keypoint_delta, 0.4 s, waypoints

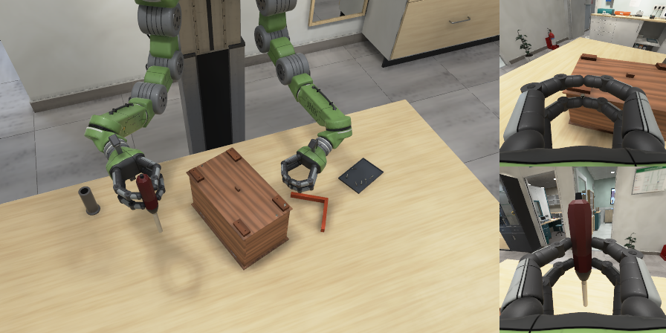R -226 772 570, 57 -1 -82, -82 5 -57, 23, tips 19 -21 145, 18 18 144, -18 19 144, -18 -20 144. L 120 1001 777, -65 26 -72, -74 -1 67, 0, tips 18 8 129, 18 -6 129, -18 -7 129, -18 7 129. Base. Camera 1988, 0 76 65, 100 0 0

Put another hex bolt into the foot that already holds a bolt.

R500500500488500492512498509t500521491i499471486m499470486r499531485 L462514478499456489500456490t500499500i500501500m500501498r500498499
